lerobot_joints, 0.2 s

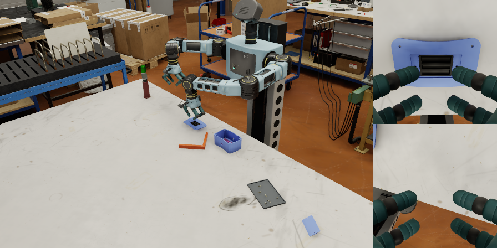R joints 89 59 -75 113 -84 103 -55, 431 -234 165, 0 1 -100, 34 -94 -1, 35, tips 19 -26 110, 19 26 110, -19 26 110, -19 -25 110. L joints 84 11 -89 78 -91 91 -26, 470 -12 51, -8 0 -100, -5 -100 1, 32, tips 19 25 111, 19 -23 110, -19 -22 108, -19 22 109. Torso joints 578. Base. Camera 1422 1207 929, -51 -70 -51, -78 62 -6
{"right_j1.pos": 89.4, "right_j2.pos": 59.3, "right_j3.pos": -74.6, "right_j4.pos": 113.1, "right_j5.pos": -84.4, "right_j6.pos": 103.4, "right_j7.pos": -55.5, "right_grip.pos": 32, "right_thumb_x.pos": 18.5, "right_thumb_y.pos": -25.7, "right_thumb_z.pos": 110.1, "right_index_x.pos": 18.6, "right_index_y.pos": 25.8, "right_index_z.pos": 110.1, "right_middle_x.pos": -18.6, "right_middle_y.pos": 25.8, "right_middle_z.pos": 110.1, "right_ring_x.pos": -18.6, "right_ring_y.pos": -25.4, "right_ring_z.pos": 109.7, "left_j1.pos": 84.3, "left_j2.pos": 10.7, "left_j3.pos": -88.6, "left_j4.pos": 78.0, "left_j5.pos": -91.0, "left_j6.pos": 90.8, "left_j7.pos": -25.9, "left_grip.pos": 28, "left_thumb_x.pos": 18.6, "left_thumb_y.pos": 24.7, "left_thumb_z.pos": 110.5, "left_index_x.pos": 18.6, "left_index_y.pos": -23.1, "left_index_z.pos": 110.3, "left_middle_x.pos": -18.6, "left_middle_y.pos": -22.0, "left_middle_z.pos": 108.5, "left_ring_x.pos": -18.6, "left_ring_y.pos": 21.7, "left_ring_z.pos": 108.5, "t1.pos": 577.6, "forward.pos": 0.0, "left.pos": 0.0, "turn_left.pos": 0.0}

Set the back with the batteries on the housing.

{"right_j1.pos": 89.4, "right_j2.pos": 59.2, "right_j3.pos": -74.6, "right_j4.pos": 113.1, "right_j5.pos": -84.4, "right_j6.pos": 103.4, "right_j7.pos": -55.5, "right_grip.pos": 32, "right_thumb_x.pos": 18.5, "right_thumb_y.pos": -26.0, "right_thumb_z.pos": 110.6, "right_index_x.pos": 18.6, "right_index_y.pos": 26.2, "right_index_z.pos": 110.2, "right_middle_x.pos": -18.6, "right_middle_y.pos": 25.8, "right_middle_z.pos": 109.3, "right_ring_x.pos": -18.6, "right_ring_y.pos": -25.7, "right_ring_z.pos": 109.8, "left_j1.pos": 85.0, "left_j2.pos": 10.3, "left_j3.pos": -88.2, "left_j4.pos": 77.0, "left_j5.pos": -90.5, "left_j6.pos": 91.5, "left_j7.pos": -26.5, "left_grip.pos": 32, "left_thumb_x.pos": 18.6, "left_thumb_y.pos": 25.9, "left_thumb_z.pos": 110.3, "left_index_x.pos": 18.6, "left_index_y.pos": -26.1, "left_index_z.pos": 110.2, "left_middle_x.pos": -18.6, "left_middle_y.pos": -26.1, "left_middle_z.pos": 110.2, "left_ring_x.pos": -18.6, "left_ring_y.pos": 26.3, "left_ring_z.pos": 110.2, "t1.pos": 577.6, "forward.pos": 0.1, "left.pos": -0.2, "turn_left.pos": 0.0}
